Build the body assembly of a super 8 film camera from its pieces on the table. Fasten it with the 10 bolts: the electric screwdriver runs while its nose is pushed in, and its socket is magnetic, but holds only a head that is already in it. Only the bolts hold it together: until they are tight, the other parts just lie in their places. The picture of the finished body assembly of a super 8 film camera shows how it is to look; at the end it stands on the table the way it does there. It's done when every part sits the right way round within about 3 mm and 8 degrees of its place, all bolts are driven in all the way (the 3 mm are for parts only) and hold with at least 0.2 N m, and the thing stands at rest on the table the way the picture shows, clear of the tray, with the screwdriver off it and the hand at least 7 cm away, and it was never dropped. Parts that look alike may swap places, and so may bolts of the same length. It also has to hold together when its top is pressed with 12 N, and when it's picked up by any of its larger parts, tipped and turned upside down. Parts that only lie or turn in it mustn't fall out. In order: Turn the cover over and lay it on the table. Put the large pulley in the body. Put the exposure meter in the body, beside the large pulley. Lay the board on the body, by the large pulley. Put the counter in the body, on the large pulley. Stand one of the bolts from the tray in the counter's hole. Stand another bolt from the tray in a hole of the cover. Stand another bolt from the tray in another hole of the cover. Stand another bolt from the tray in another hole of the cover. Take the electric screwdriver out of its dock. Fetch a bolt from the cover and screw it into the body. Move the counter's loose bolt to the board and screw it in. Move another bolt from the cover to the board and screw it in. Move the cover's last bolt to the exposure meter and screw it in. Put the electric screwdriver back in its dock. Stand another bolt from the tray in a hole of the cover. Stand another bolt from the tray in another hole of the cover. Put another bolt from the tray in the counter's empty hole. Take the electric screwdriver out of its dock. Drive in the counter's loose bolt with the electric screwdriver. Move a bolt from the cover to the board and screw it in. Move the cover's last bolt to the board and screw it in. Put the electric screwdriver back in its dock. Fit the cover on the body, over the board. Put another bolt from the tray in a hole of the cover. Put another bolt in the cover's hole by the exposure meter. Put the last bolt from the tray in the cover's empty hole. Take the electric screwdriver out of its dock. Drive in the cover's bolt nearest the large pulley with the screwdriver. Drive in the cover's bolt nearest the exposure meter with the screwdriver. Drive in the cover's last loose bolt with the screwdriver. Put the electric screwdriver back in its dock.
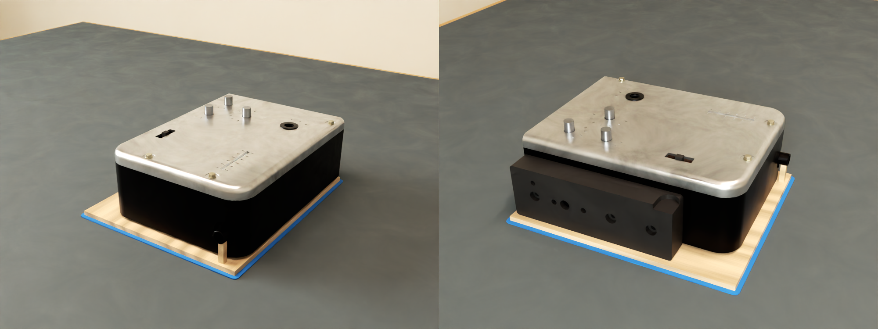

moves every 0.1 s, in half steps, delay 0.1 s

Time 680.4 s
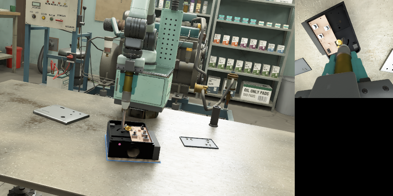C515 R494575527499600499400500507034e498458586

R500508500
hold
R502508501
R504508502
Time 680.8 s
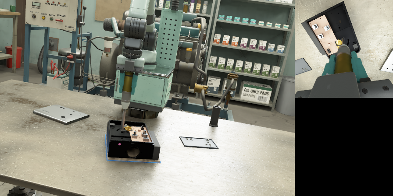C515 R494575527500600499400500507034e498458585

hold
R504508502
R503508503
hold
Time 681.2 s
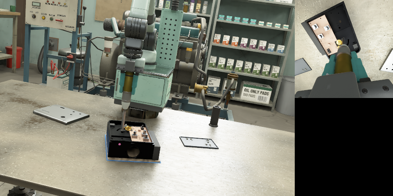C515 R494575527499600499400499507034e499458585

R500508504
hold
R501506503
hold
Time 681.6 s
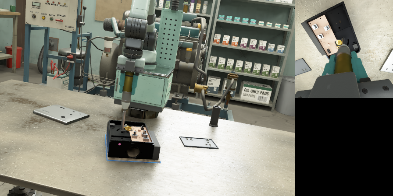C515 R494575528499600499400499507034e499458586

R500506500
hold
hold
hold
